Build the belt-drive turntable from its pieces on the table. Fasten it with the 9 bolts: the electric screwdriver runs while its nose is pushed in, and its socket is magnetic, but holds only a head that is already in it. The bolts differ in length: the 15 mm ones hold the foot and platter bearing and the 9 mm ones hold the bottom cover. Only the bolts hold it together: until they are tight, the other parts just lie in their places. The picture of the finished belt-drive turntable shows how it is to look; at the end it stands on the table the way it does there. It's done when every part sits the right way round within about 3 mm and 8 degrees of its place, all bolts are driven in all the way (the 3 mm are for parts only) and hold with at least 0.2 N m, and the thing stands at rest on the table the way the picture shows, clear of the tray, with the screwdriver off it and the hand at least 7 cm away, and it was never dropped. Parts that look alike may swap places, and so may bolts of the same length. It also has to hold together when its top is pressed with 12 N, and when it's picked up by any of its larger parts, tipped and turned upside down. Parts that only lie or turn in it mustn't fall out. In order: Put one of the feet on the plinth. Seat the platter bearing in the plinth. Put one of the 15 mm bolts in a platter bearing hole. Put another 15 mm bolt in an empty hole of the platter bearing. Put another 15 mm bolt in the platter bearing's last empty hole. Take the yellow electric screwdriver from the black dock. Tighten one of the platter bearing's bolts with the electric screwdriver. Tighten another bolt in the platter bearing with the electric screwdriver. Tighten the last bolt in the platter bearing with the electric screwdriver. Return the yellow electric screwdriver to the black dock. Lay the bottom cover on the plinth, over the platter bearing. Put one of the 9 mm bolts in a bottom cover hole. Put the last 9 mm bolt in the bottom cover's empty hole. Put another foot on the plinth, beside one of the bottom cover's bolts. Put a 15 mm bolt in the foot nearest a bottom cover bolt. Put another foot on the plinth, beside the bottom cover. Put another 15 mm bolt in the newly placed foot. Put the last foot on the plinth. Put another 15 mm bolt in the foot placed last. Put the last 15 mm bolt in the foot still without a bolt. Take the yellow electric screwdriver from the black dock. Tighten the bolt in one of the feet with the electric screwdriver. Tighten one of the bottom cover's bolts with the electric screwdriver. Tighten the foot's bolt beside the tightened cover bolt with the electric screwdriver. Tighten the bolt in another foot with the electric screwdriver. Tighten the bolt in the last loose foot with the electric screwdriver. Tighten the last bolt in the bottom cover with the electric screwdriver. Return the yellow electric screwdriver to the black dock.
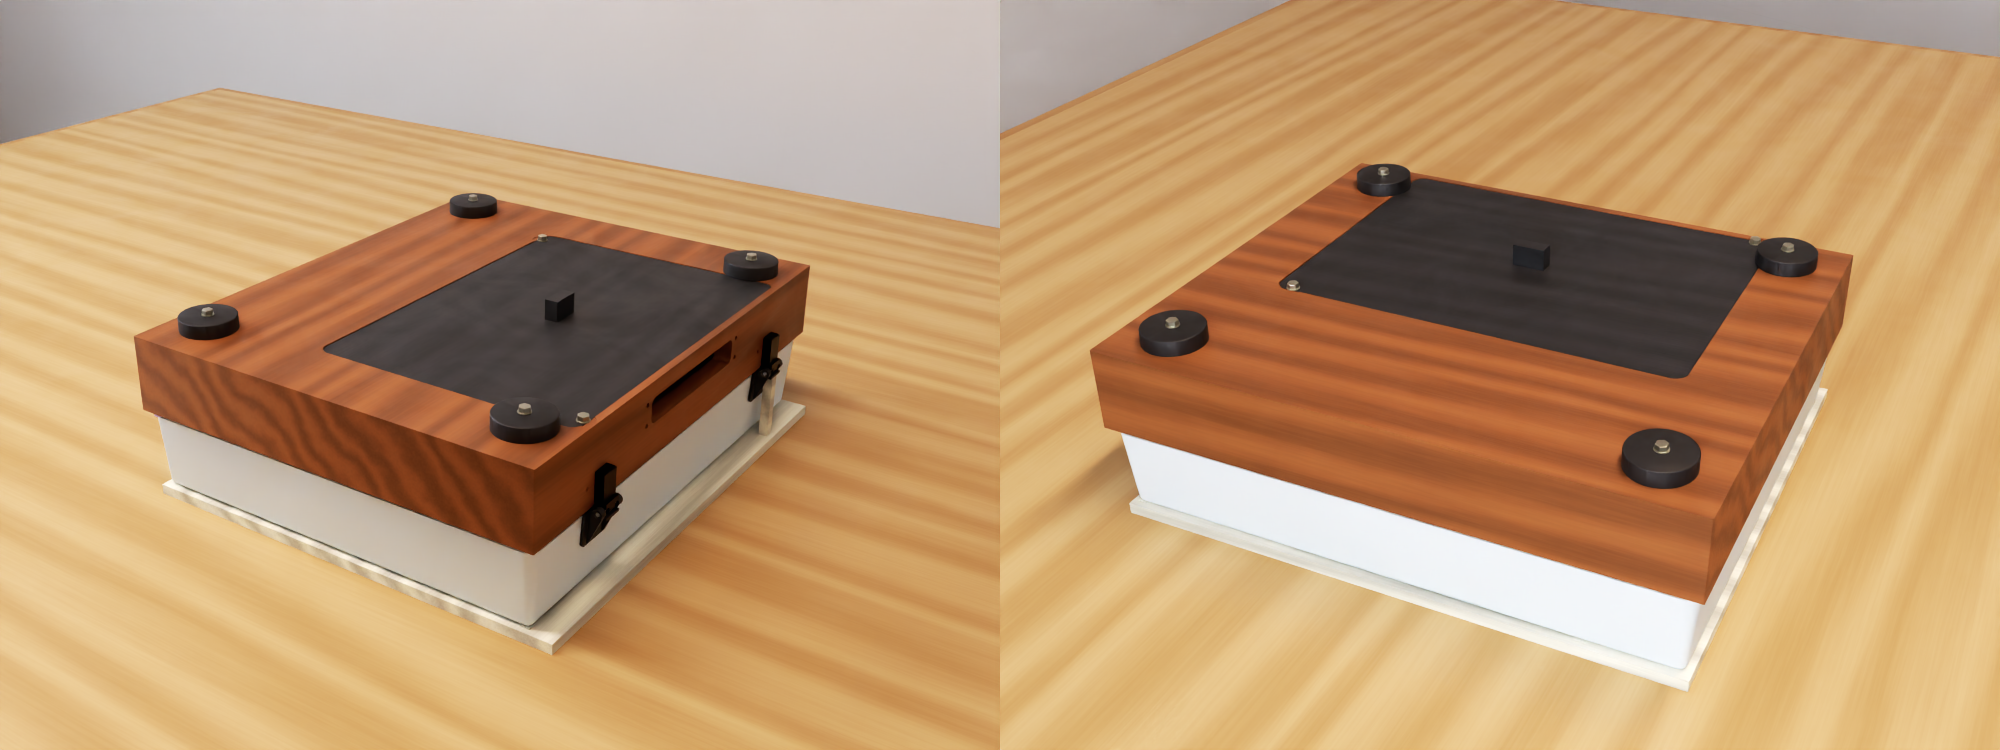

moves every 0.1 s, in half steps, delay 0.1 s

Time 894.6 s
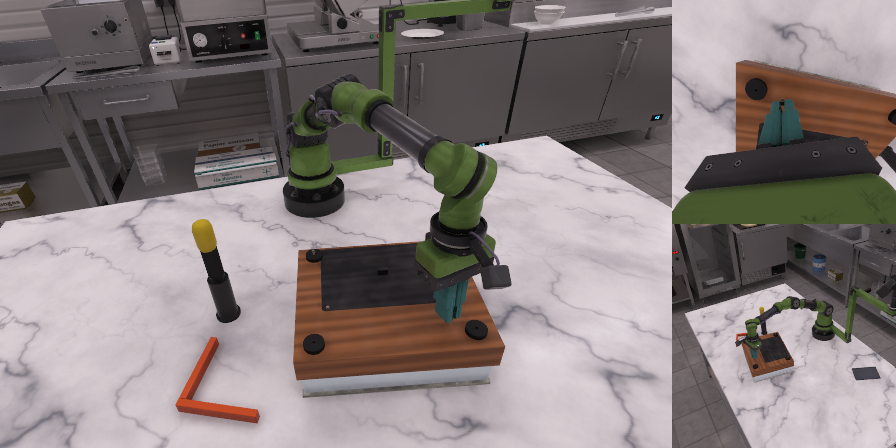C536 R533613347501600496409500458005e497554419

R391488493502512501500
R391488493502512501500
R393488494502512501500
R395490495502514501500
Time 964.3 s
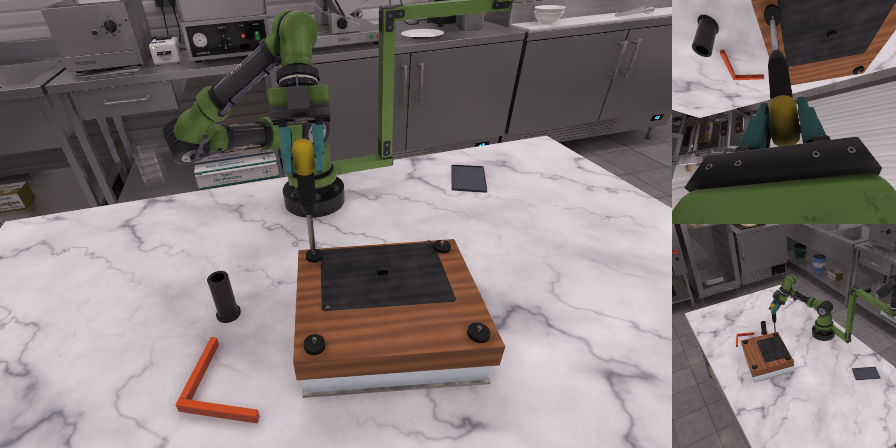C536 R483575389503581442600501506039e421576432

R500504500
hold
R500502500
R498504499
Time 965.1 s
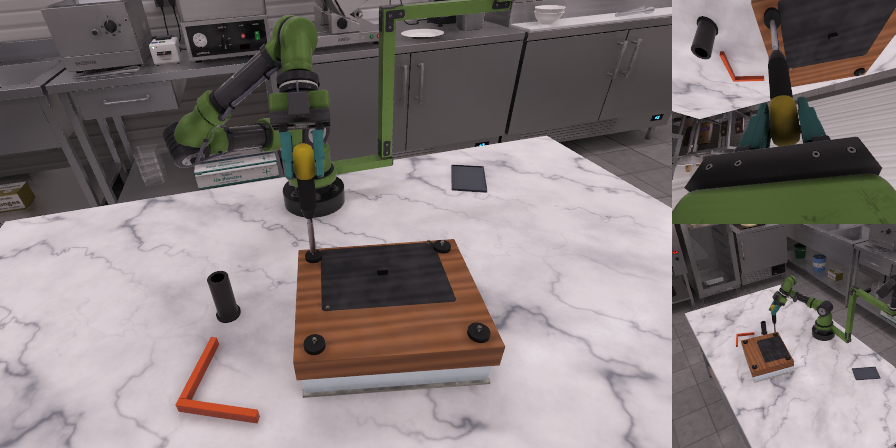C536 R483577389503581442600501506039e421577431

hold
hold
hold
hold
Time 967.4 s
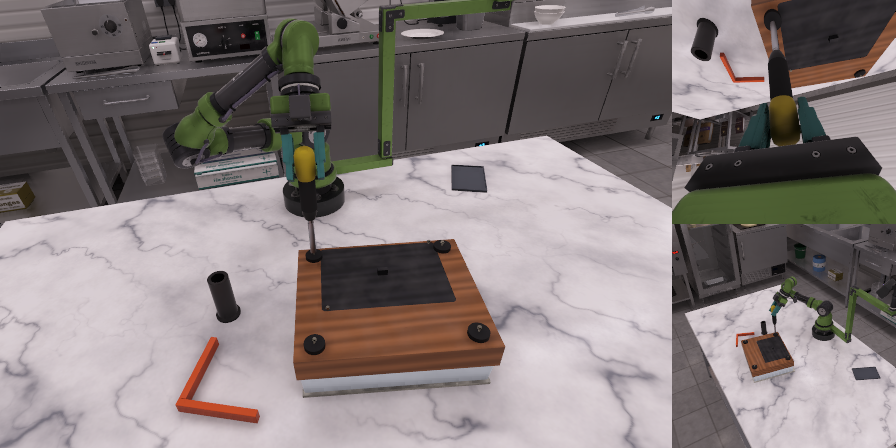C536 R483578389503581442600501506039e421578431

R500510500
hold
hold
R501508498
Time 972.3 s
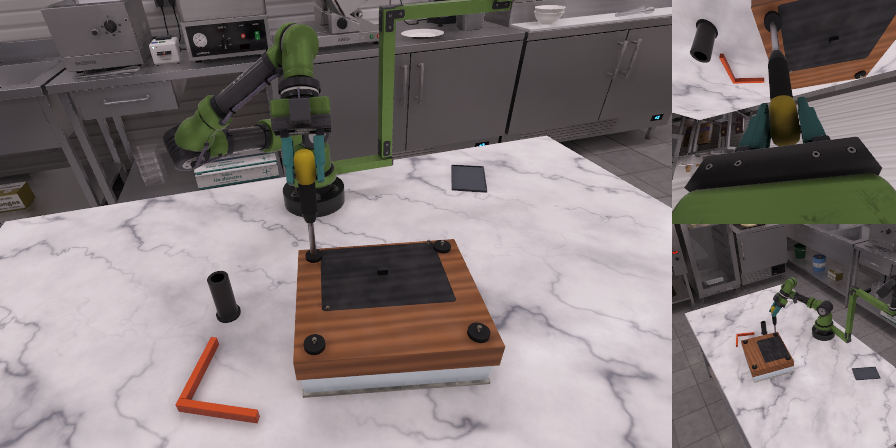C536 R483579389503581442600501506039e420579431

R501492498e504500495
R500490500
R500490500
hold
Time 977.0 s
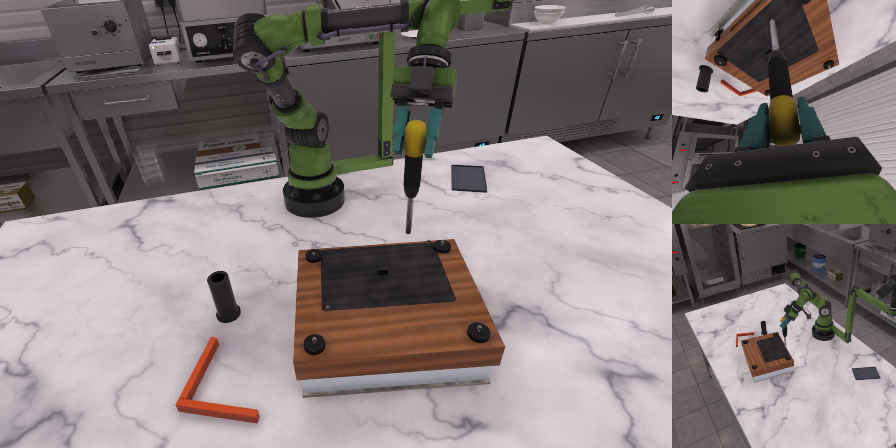C536 R527571394479581445594501466039e463533435

R542508513500514500500
R521512505500508500500
R506512502
hold
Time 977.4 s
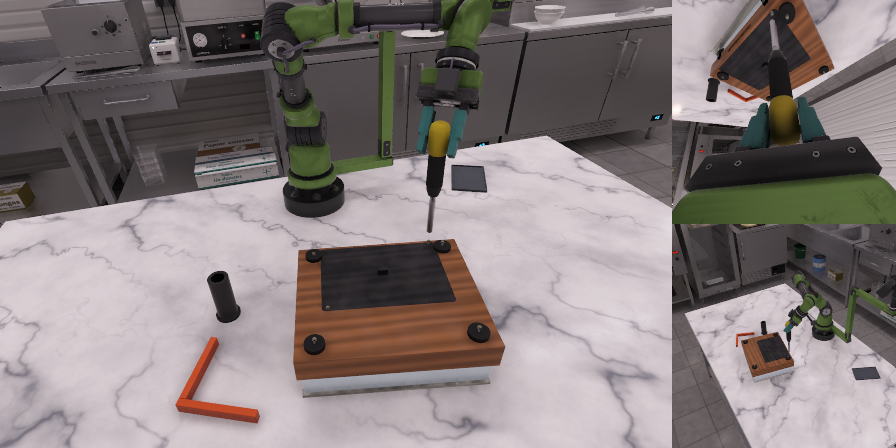C536 R537573397474581448590500456039e475530437

hold
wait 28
R502502501
R502506501
R502512501
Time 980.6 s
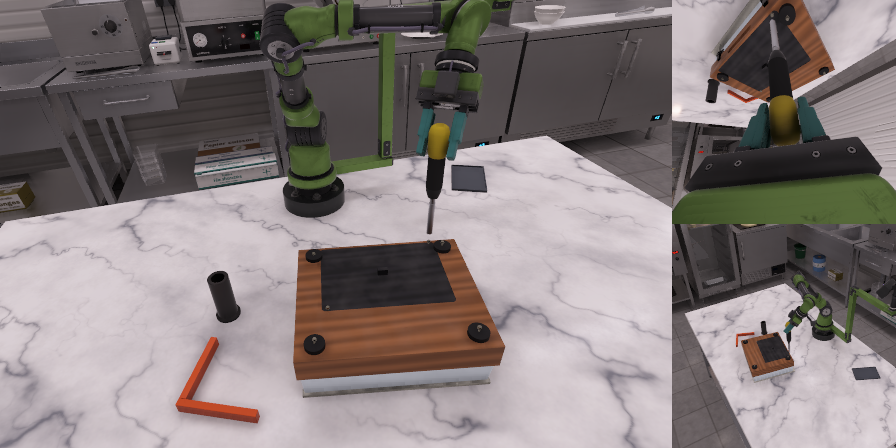C536 R537574397475581448590500456039e475531437

R502514501
R502512501
R500510500
R500508500
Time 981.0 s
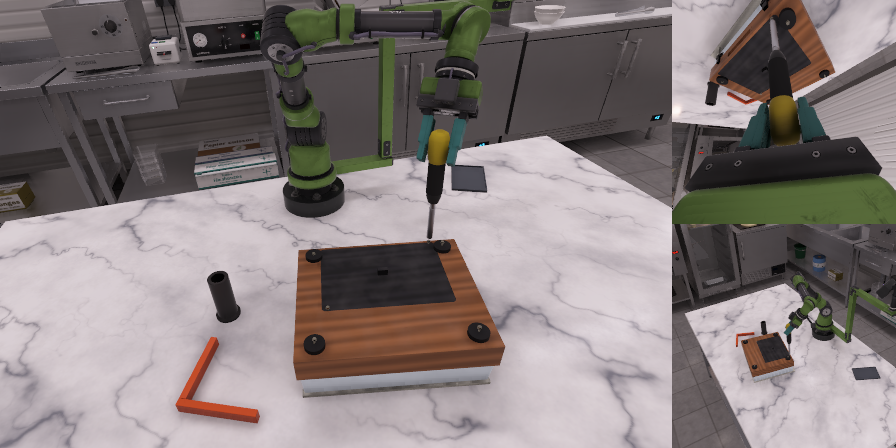C536 R537577397474581448590500456039e475531436

R500504500
R499502502
R499504502
hold
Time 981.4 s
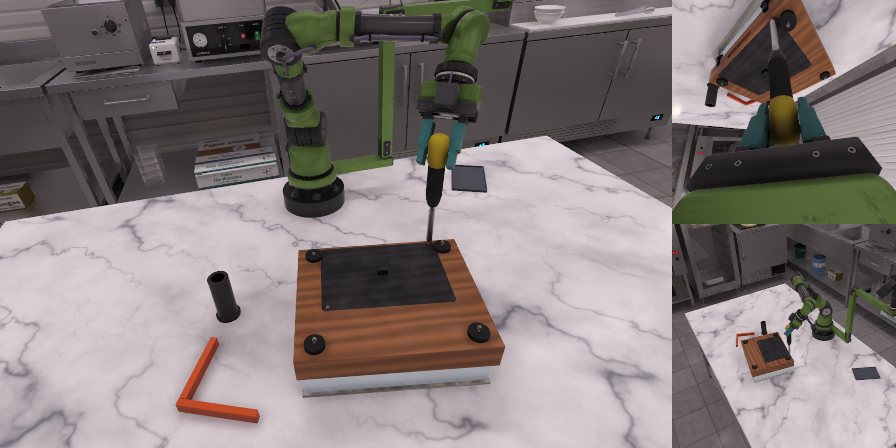C536 R537578397474581448590500456039e475532435

R502502501
hold
R500500500
hold
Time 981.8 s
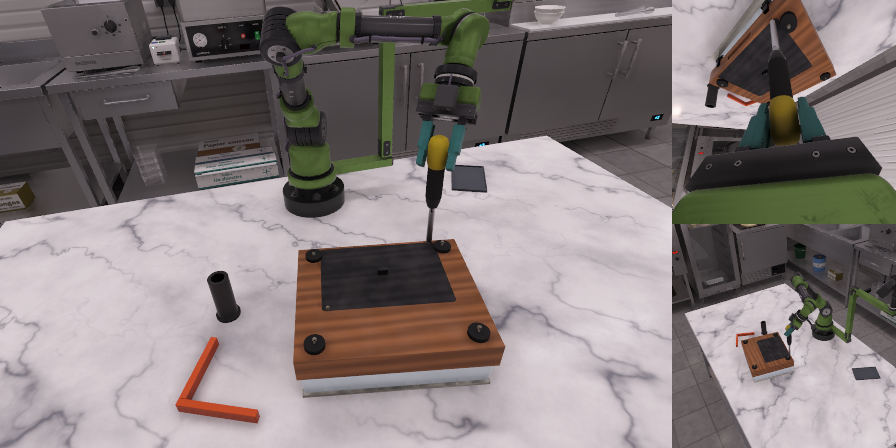C536 R537579397474581447590500456039e475532435

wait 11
R500502500
R498504499
R498506499
R500510500
R500510500
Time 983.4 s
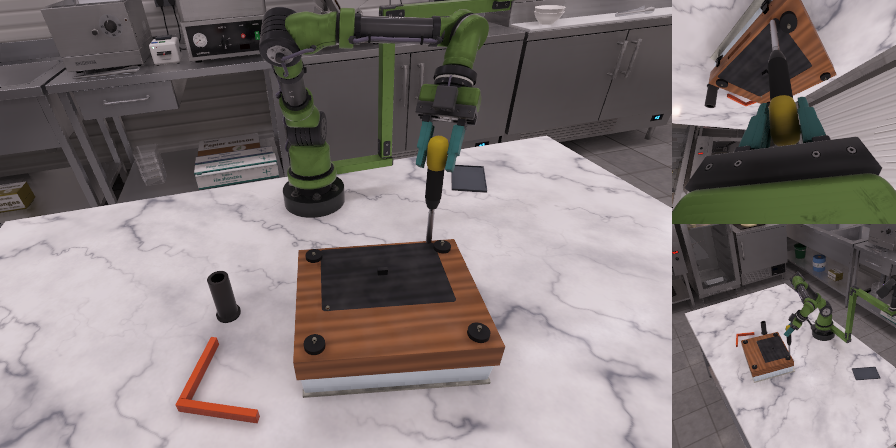C536 R537580397475581448590500456039e475532435

R500510500
R500510500e500508490
hold
hold
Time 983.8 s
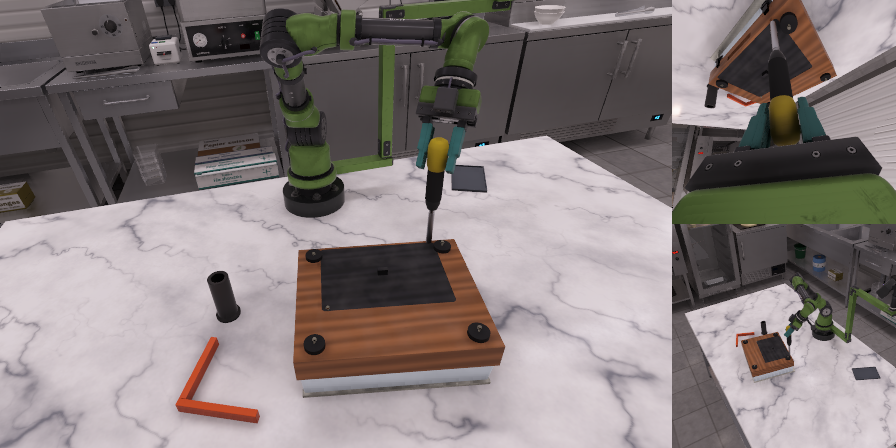C536 R537580397474581447590500456039e475532434

R498508499
R498510499
hold
hold
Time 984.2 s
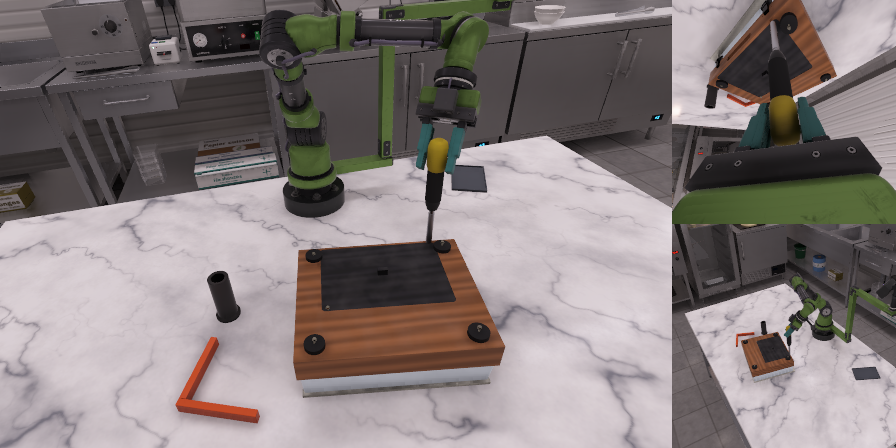C536 R537580397474581448590500456039e475533434

hold
hold
R500510500
hold
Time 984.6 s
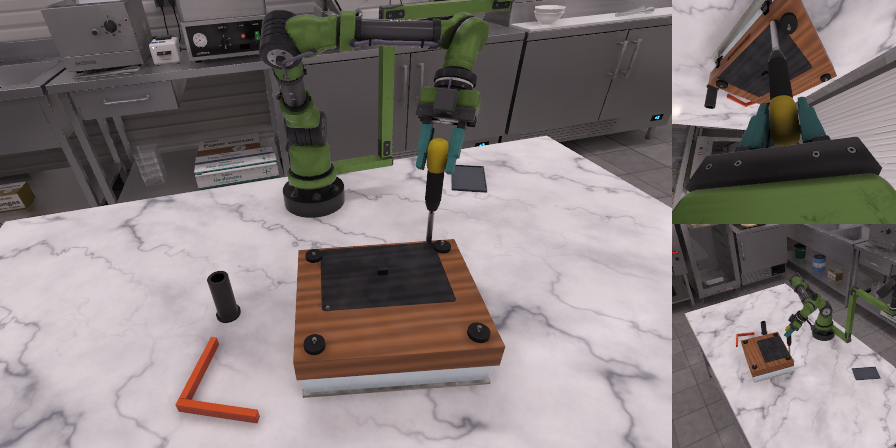C536 R537581397474581448590500456039e475533434

R500510500
hold
hold
R498510499
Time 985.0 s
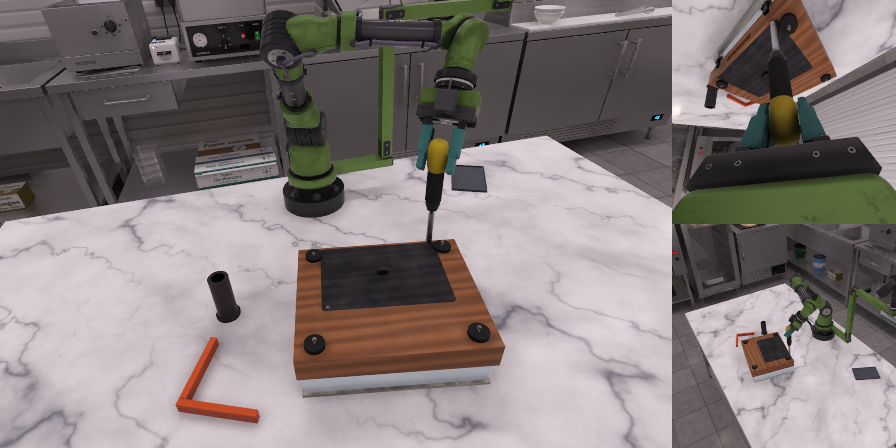C536 R537581397474581447590500456039e475533434

hold
hold
R500510500
R498512499
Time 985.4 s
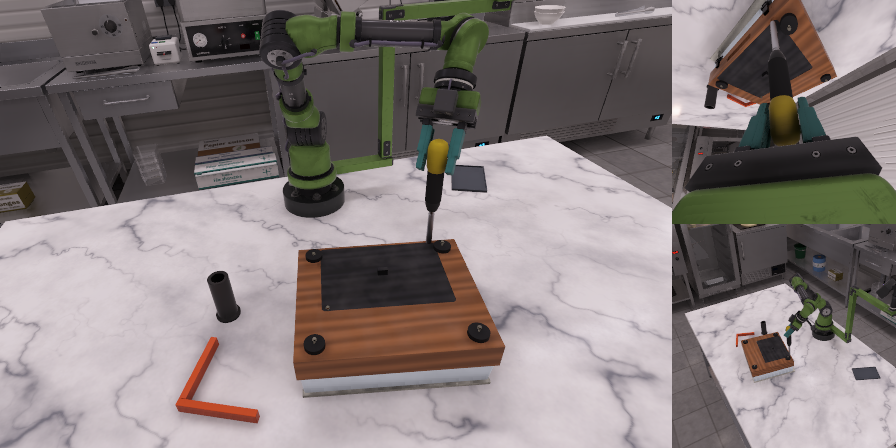C536 R537581397474581448590500456039e475533434

hold
hold
hold
hold
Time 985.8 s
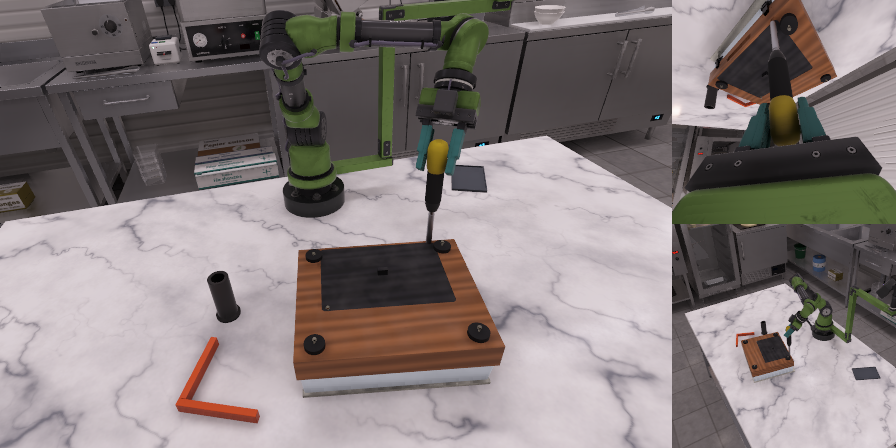C536 R537581397475581448590500456039e475533434

hold
hold
hold
hold
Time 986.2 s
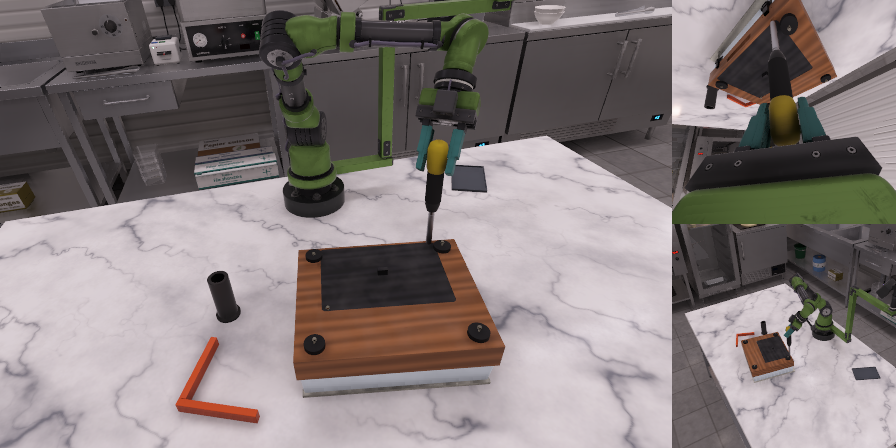C536 R537581397475581448590500456039e475533434

hold
hold
hold
hold
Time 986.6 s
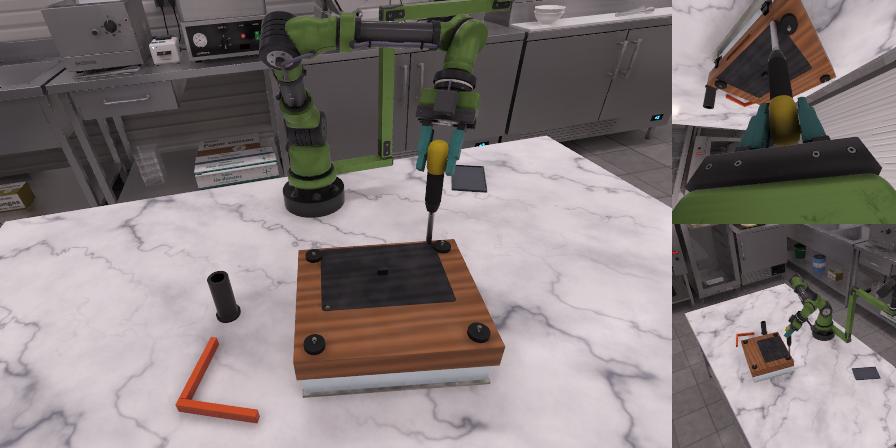C536 R537581397475581447590500457039e474533433

R499510502500502500500
hold
hold
hold
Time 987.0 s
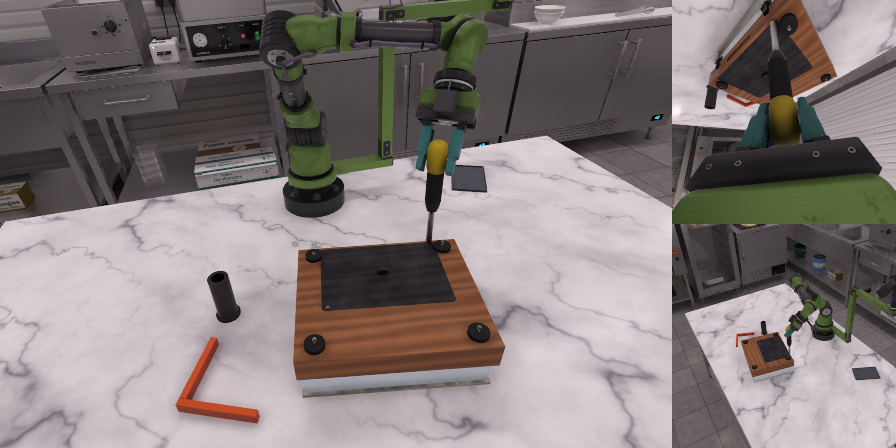C536 R537581397474581447590500456039e475533434

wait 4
R498508499
R498504499
R500496500
R499490502
R499490502
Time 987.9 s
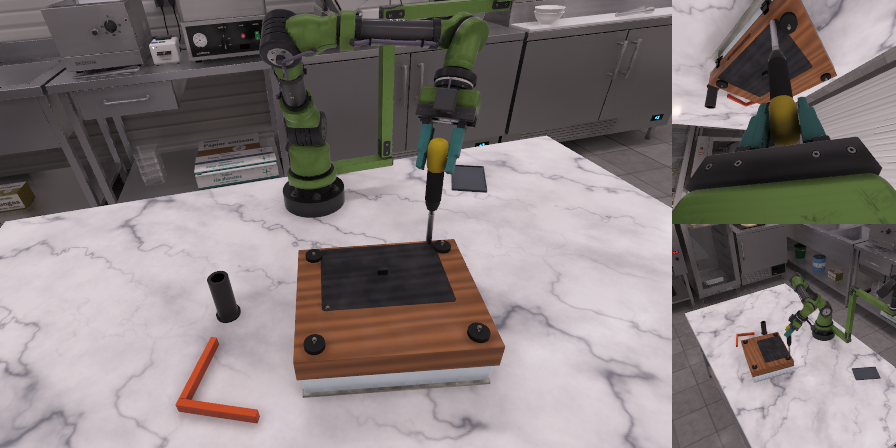C536 R537580397474581447590500456039e475532434

R499490502
R500492500
hold
R500498500
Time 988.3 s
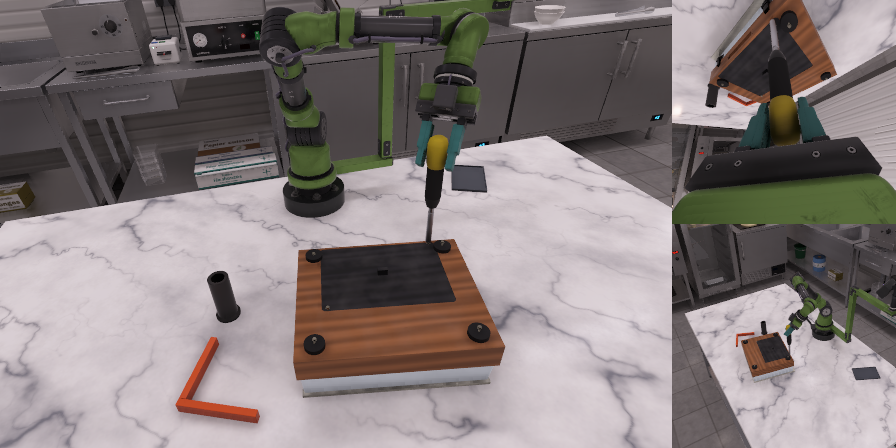C536 R537579397474581448590500456039e475532435

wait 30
R500494500
R503482500
R508470496
R520464490
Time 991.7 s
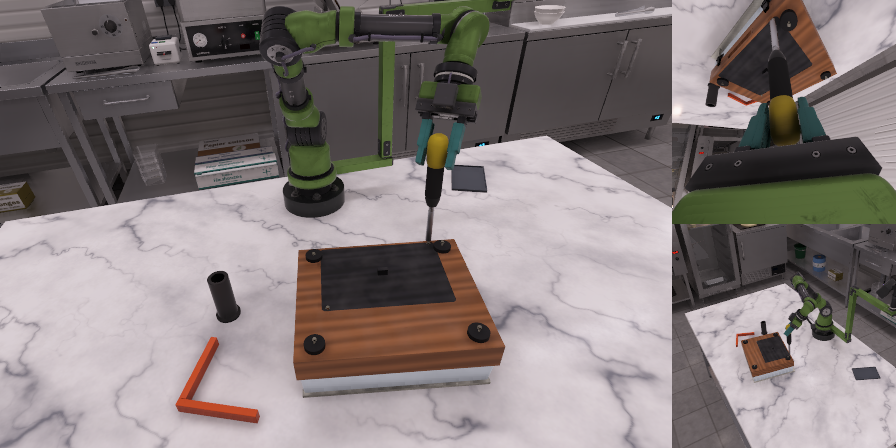C536 R537578397474581448590500456039e475531436

R527466483
R527476480e530508490
R519488484
R509502491
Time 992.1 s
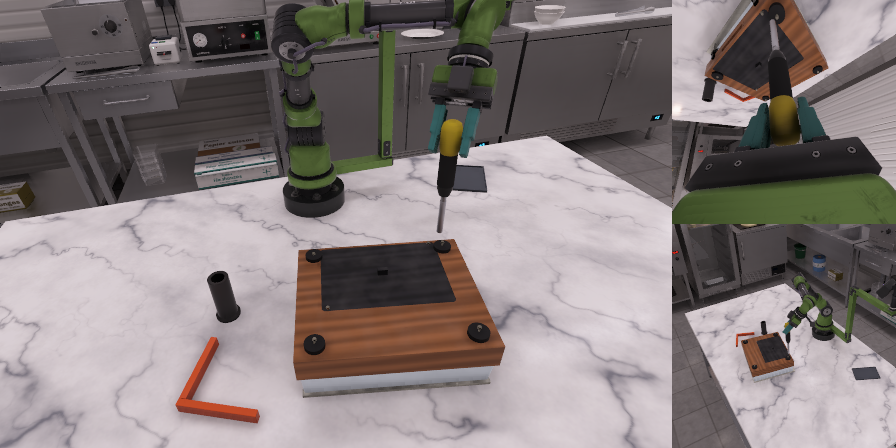C536 R542571394474581448590500456039e480531436

R504506498
hold
hold
hold
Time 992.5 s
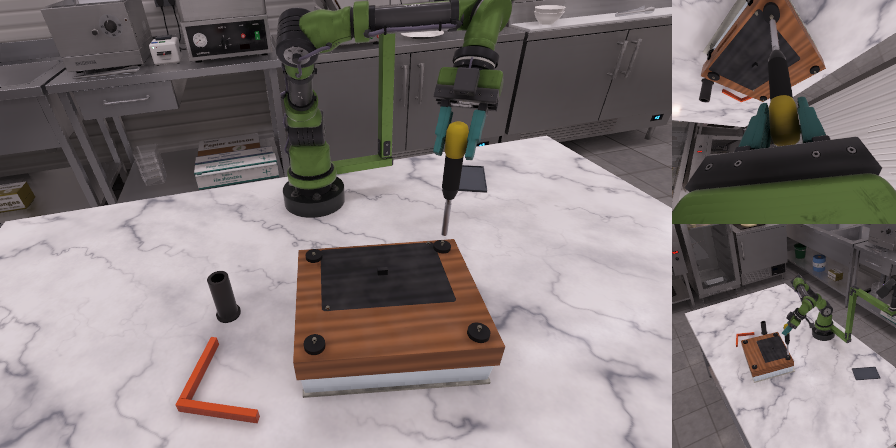C536 R543572393474581448590500456039e482532435

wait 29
R500502500
R498504499
R497508500
R497510500
R499510502
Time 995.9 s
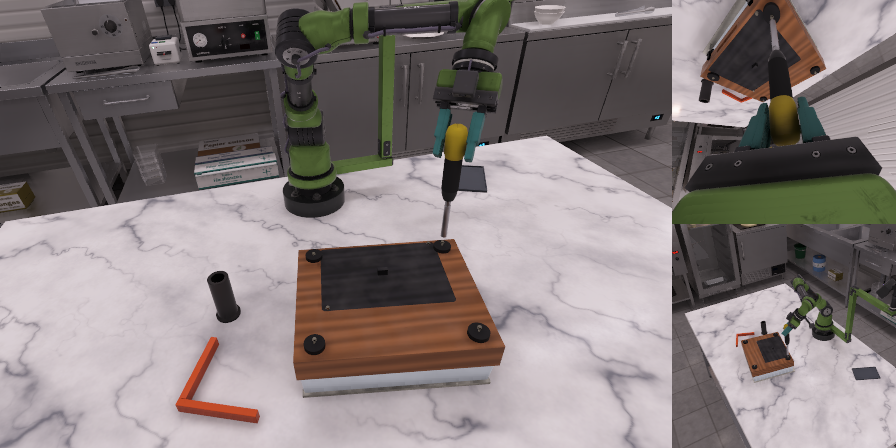C536 R543573393474581448590500456039e481533434

R500508500
R500506500
R500504500
R500502500
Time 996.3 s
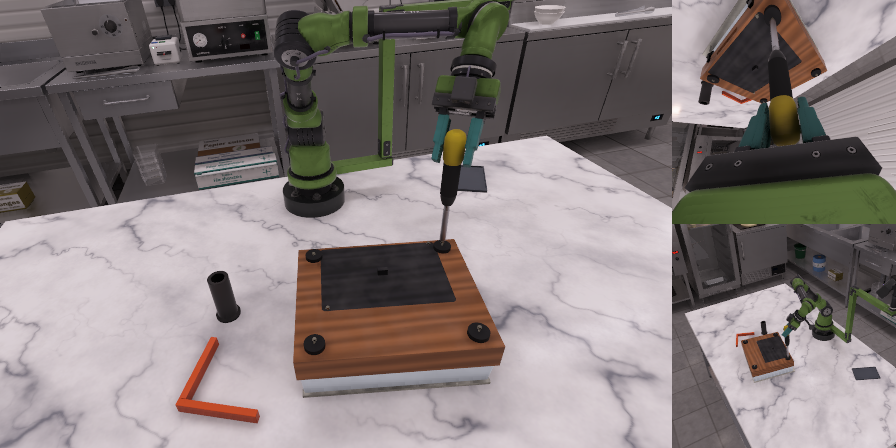C536 R543575393474581448590500456039e481533434

R500502500
R500504500
hold
R500502500
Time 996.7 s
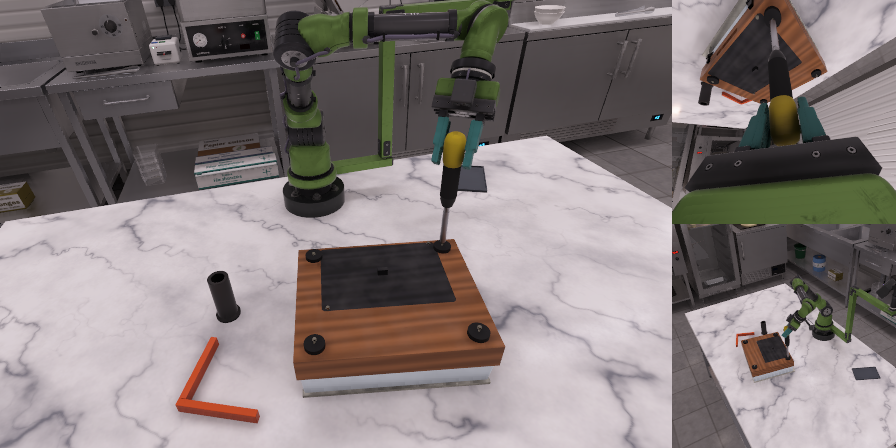C536 R543576393474581448590500456039e481533433

R500502500
hold
hold
hold
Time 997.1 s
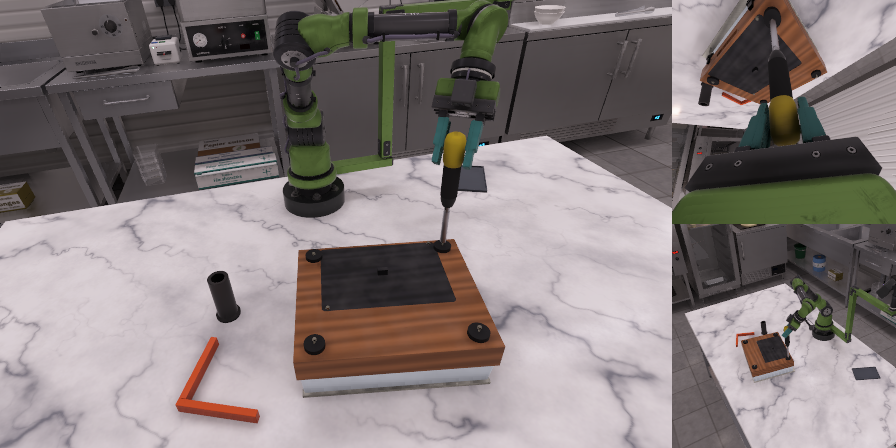C536 R543576393475582448590500456039e481533433

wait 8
R498500499
R498498499
R498494499
R500492500
hold
hold
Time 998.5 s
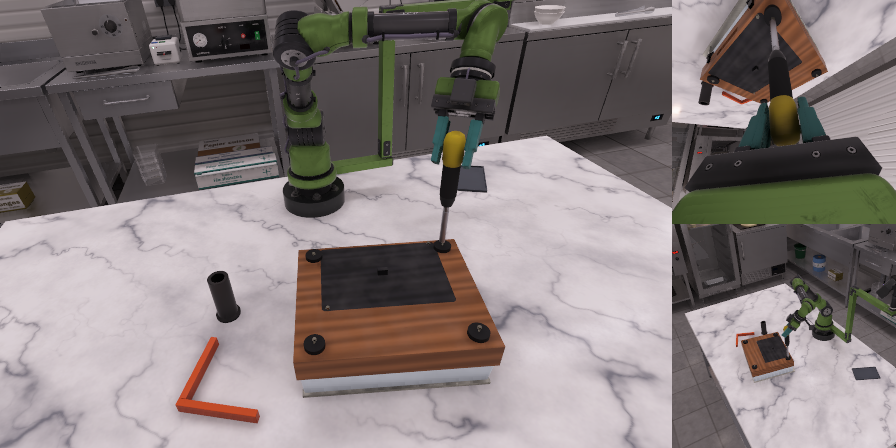C536 R543576393474581448590500456039e481533434

R500500500
R500502500
R500504500
R500504500
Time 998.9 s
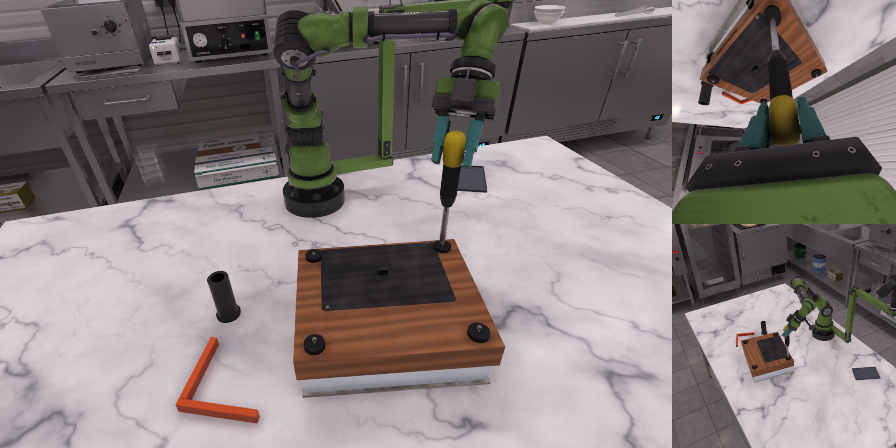C536 R543576393474581448590500456039e481533434

hold
hold
hold
hold
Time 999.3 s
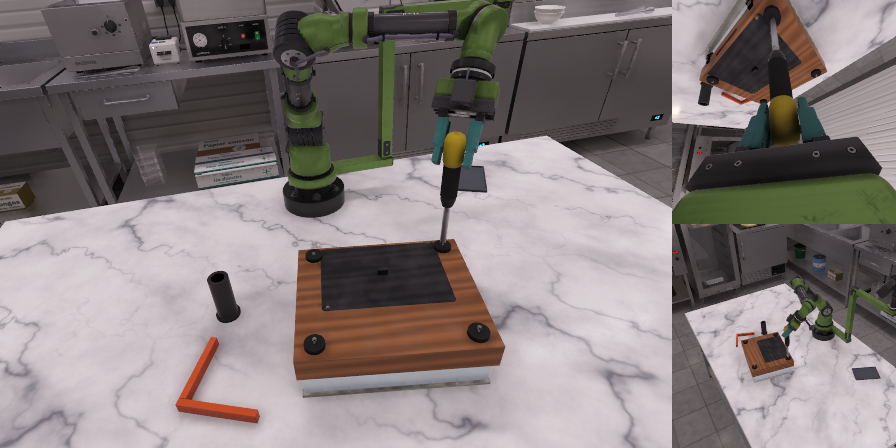C536 R543576393475581447590499456039e481533433

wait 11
R500504500
hold
R501506498
R501508498
R500510500
hold
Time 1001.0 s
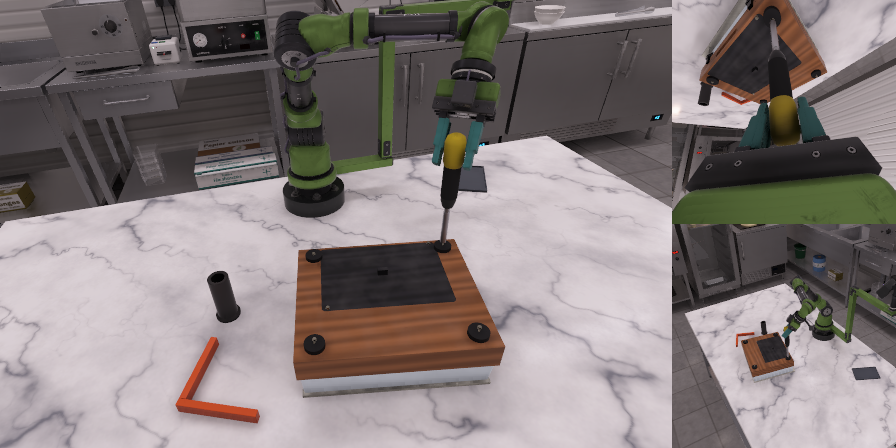C536 R543577393474581448590500456039e481533433

R498508499
hold
R498506499
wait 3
R500508500
hold
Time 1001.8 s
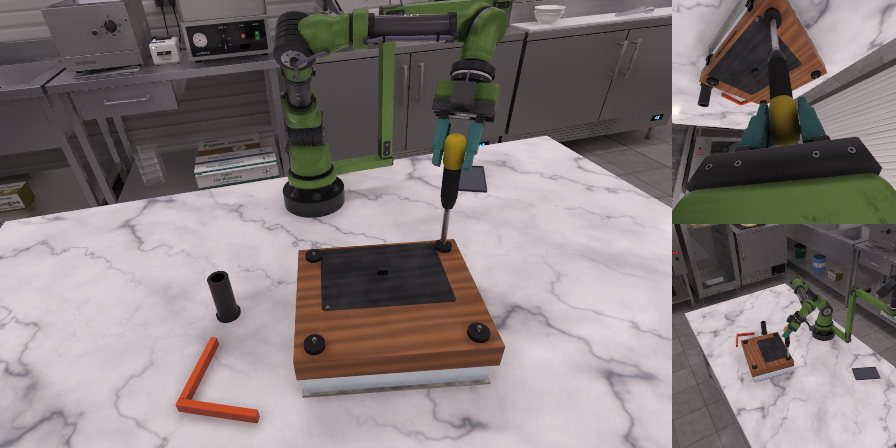C536 R543577393475581448590499456039e481533433

hold
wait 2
R498508499
Re500508490
hold
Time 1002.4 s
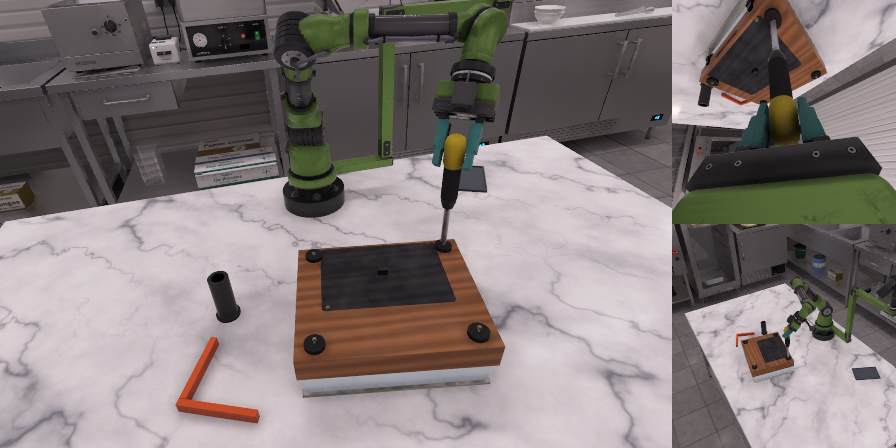C536 R543577393475581447590499456039e481533433

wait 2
R498510499
hold
R500510500
hold
R500512500
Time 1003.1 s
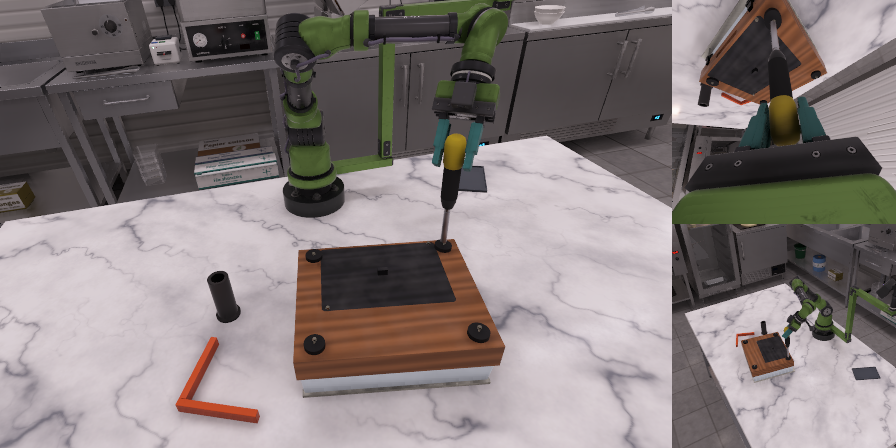C536 R543577393475581447590499456039e481534432

R498512499
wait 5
R500514497
hold
hold
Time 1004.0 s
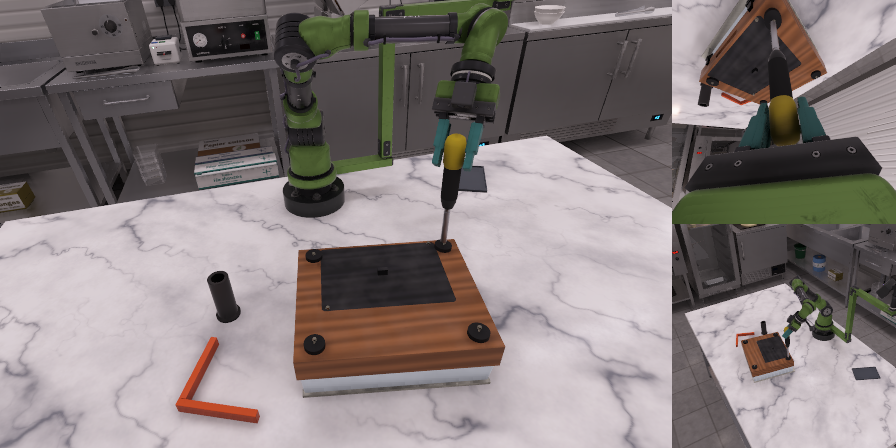C536 R543577393474581447590499456039e481534432

hold
hold
hold
R498516499
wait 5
R498518499
hold
hold
R500518497
hold
hold
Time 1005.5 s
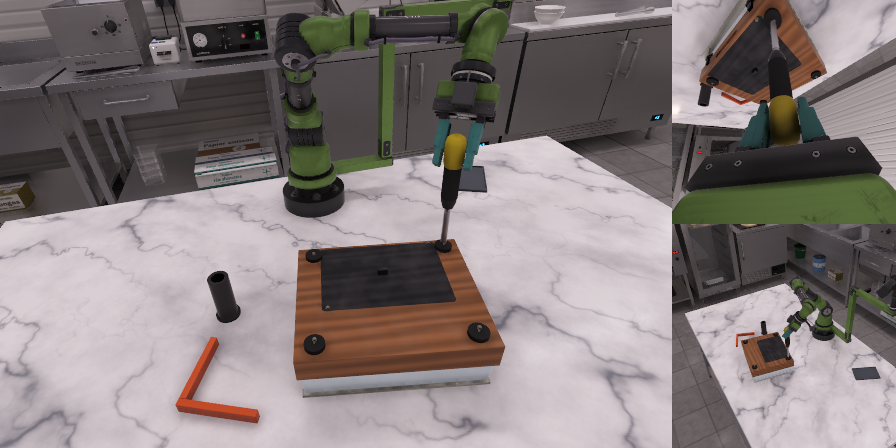C536 R543577393474581447590500456039e481534433

hold
R498520499
hold
R498522499
hold
R498522496
hold
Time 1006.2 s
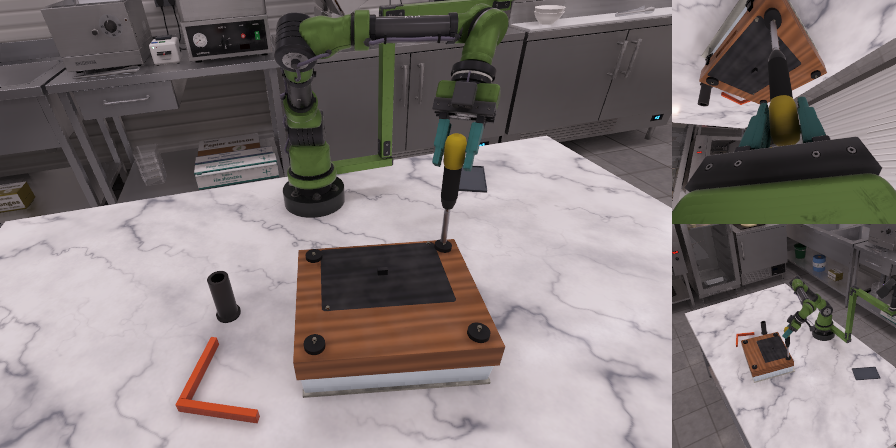C536 R543577393474581447590500456039e481534433

R498524496
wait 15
R497518498
R497510498
R497504498
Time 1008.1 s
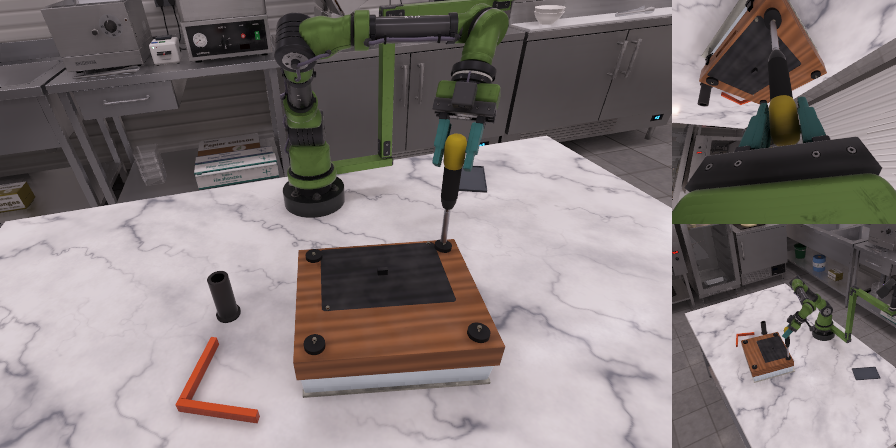C536 R543577393474581447590499456039e481534433

R498498499
hold
hold
hold
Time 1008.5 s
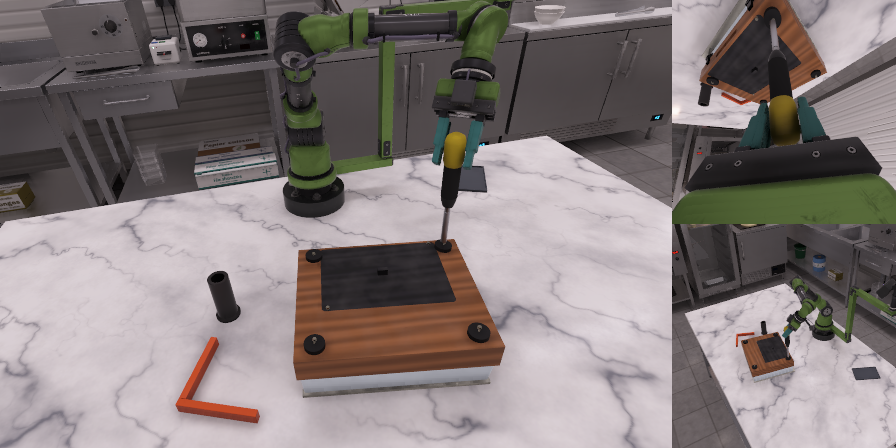C536 R543576393475581447590499456039e481534433

hold
hold
hold
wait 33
R498494499
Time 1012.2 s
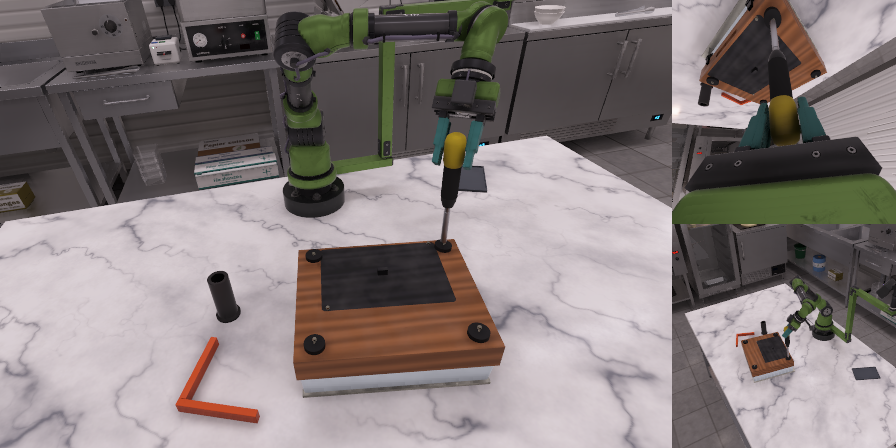C536 R543576393475581447590499456039e481534433

R498482499
R498472499
R502468501
R502480501
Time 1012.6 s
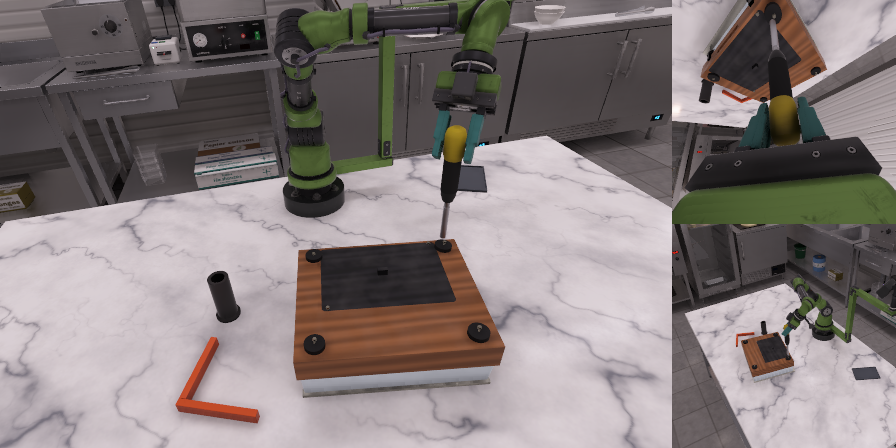C536 R543573393474581448590500456039e481533434

R502496501
R500504500
hold
hold
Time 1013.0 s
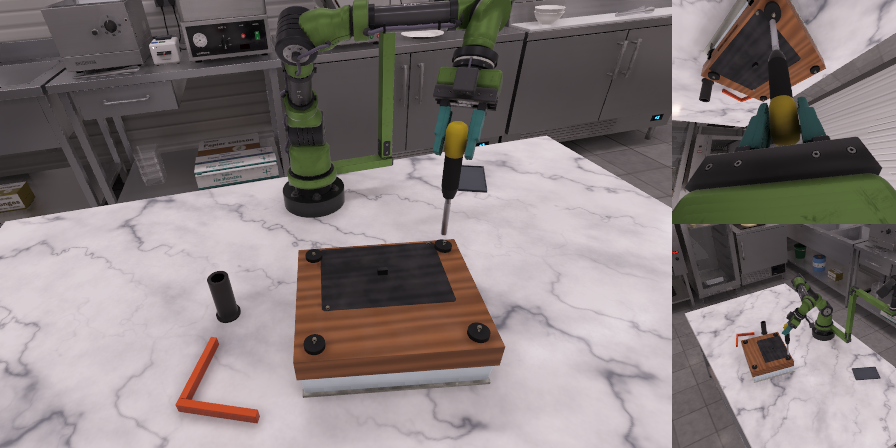C536 R543572393474581448590500456039e481532435

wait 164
R502500501
R507502500
R510504500
R512508501e513510489
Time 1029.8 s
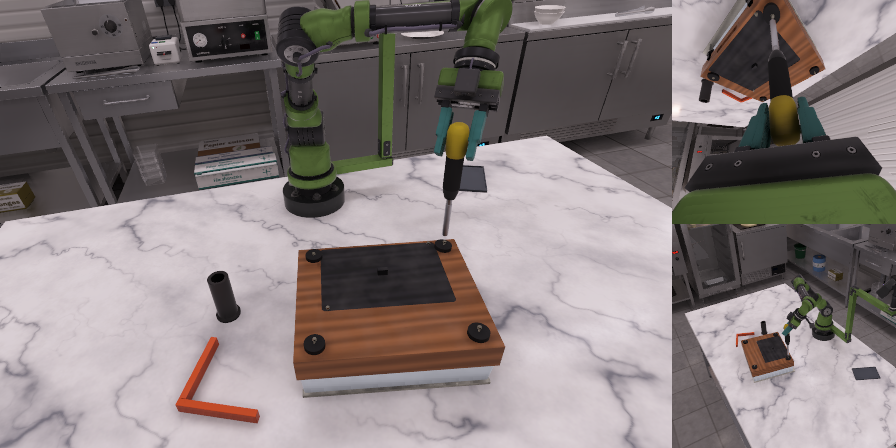C536 R544572393474581448590500456039e482532435

R513512502
R513514502
R509512501
R504512501
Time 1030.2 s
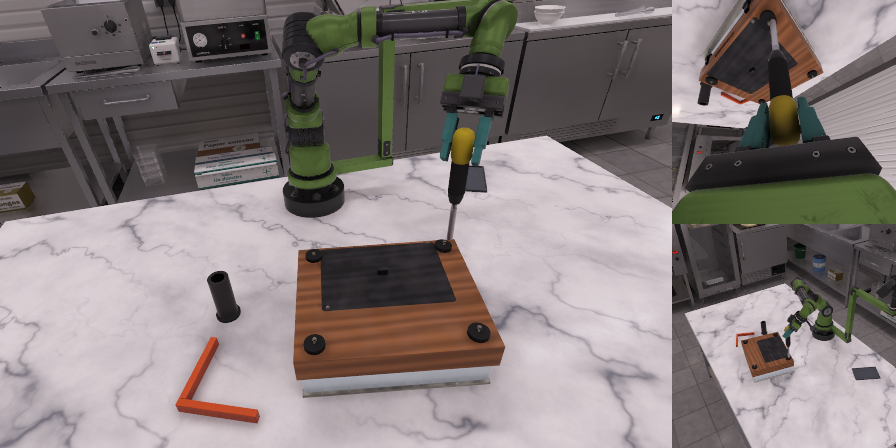C536 R546575393474581448590500456039e484534433

R501510498
R498506499
R497500500
R497498500
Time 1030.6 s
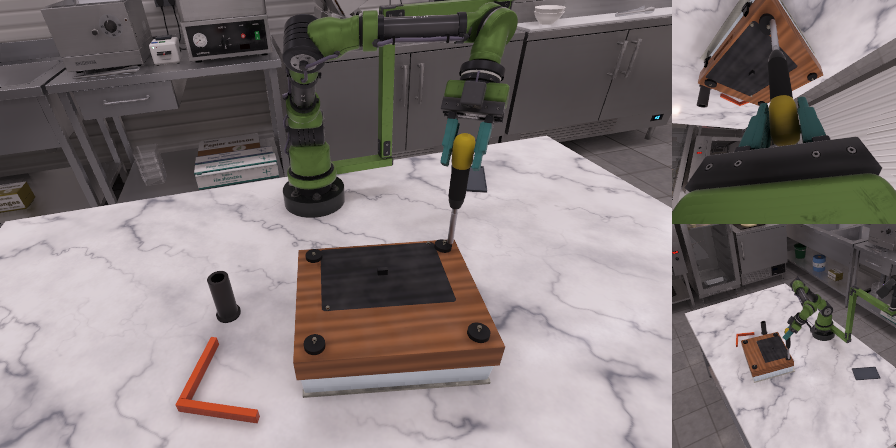C536 R546577393474581448590500456039e484535432

R497498500
R496498499
R496498499
R496498499
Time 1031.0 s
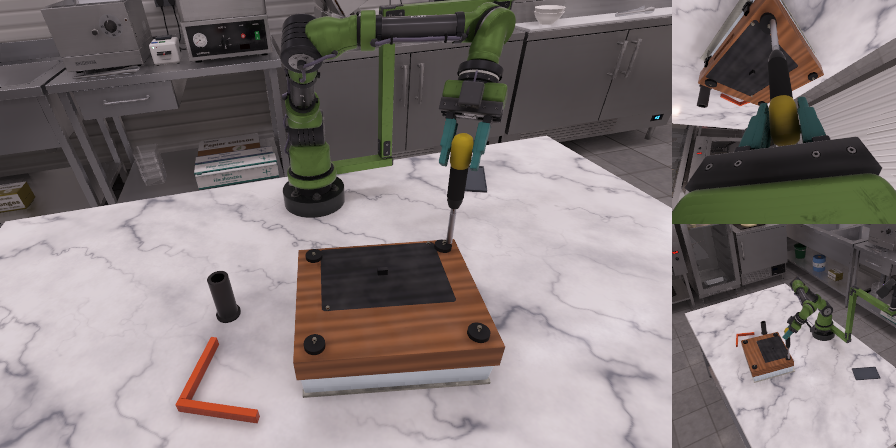C536 R546577393475581448590500456039e484534432

hold
hold
R499498502499500502500
R502498501
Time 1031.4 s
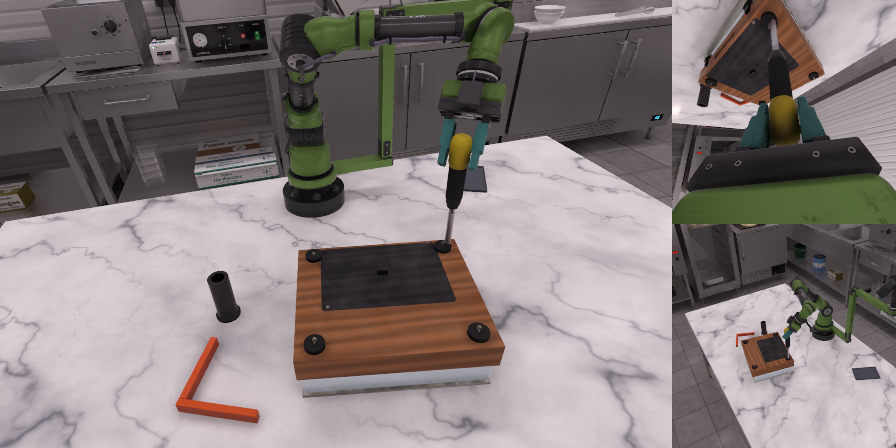C536 R545577393474581448590500456039e483534432

R503496500
R503492500
R502488501
R497486500
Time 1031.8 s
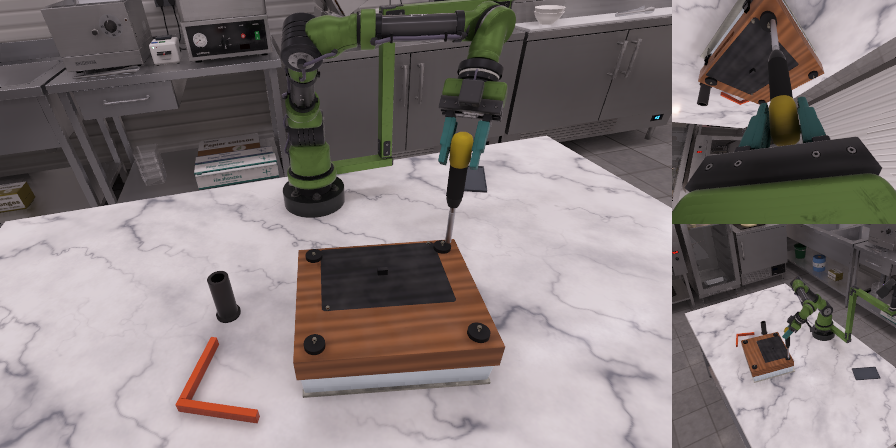C536 R546576393474581447590500456039e484534433

R494484498
R491482499
R490484500
R490488500
